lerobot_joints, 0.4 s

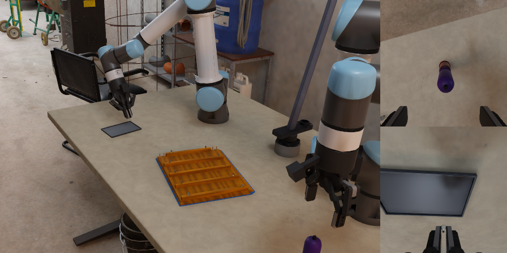R joints -44 10 122 105 72 -148, 459 -510 834, -9 53 -85, -99 -16 0, 6. L joints -34 0 97 98 90 -49, 543 581 1056, 0 0 -100, -26 -97 0, 85. Camera 1157 988 1547, -51 -75 -43, -83 55 4
{"right_j1.pos": -44.1, "right_j2.pos": 9.7, "right_j3.pos": 122.0, "right_j4.pos": 105.1, "right_j5.pos": 71.6, "right_j6.pos": -147.5, "right_grip.pos": 7, "left_j1.pos": -33.7, "left_j2.pos": 0.1, "left_j3.pos": 97.5, "left_j4.pos": 97.8, "left_j5.pos": 90.0, "left_j6.pos": -48.6, "left_grip.pos": 100}

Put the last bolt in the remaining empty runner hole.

{"right_j1.pos": -32.7, "right_j2.pos": -3.8, "right_j3.pos": 134.5, "right_j4.pos": 118.9, "right_j5.pos": 75.1, "right_j6.pos": -129.7, "right_grip.pos": 0, "left_j1.pos": -33.6, "left_j2.pos": 0.3, "left_j3.pos": 97.2, "left_j4.pos": 97.5, "left_j5.pos": 90.1, "left_j6.pos": -48.6, "left_grip.pos": 100}
